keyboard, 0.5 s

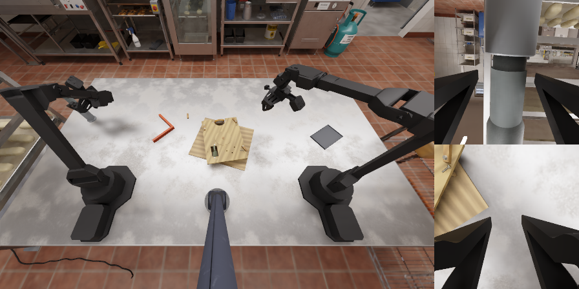R 235 507 494, -11 98 13, 72 -1 70, 30. L -727 517 548, -99 15 0, 0 0 -100, 56. Head 0 60. Camera 1412, 0 87 50, 100 0 0

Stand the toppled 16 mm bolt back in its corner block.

R> a18 f4 w1 i1 q17 l3 x1 L> d8 r2 s2 q1
